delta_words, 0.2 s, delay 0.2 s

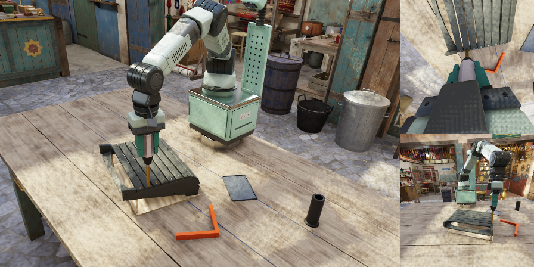R -135 475 782, -1 100 3, 88 0 48, 35. Camera 713, 2 47 88, 100 -5 0

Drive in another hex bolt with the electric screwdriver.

R down 3 tipaway 0 close 35
